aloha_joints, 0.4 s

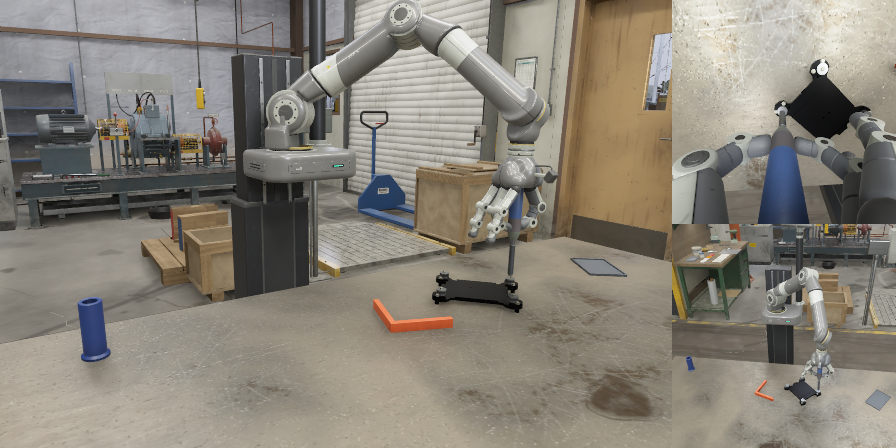R joints -50 49 -28 86 9 60 97, 592 322 155, 0 -2 -100, -14 -99 2, 22, tips 0 -26 157, 30 94 176, 0 20 160, -30 94 176. Torso joints 799. Base. Camera 1335 -644 426, -83 52 -22, 53 85 0
[-0.875, 0.862, -0.481, 1.502, 0.164, 1.048, 1.689, 0.15, 0.000, -0.026, 0.157, 0.030, 0.094, 0.176, 0.000, 0.020, 0.160, -0.030, 0.094, 0.176, 0.799, 0.000, 0.000, 0.000]

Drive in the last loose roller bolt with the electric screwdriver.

[-0.875, 0.862, -0.481, 1.502, 0.164, 1.049, 1.689, 0.05, 0.000, -0.010, 0.148, 0.030, 0.094, 0.176, 0.000, -0.004, 0.147, -0.030, 0.094, 0.176, 0.800, 0.000, 0.000, 0.000]
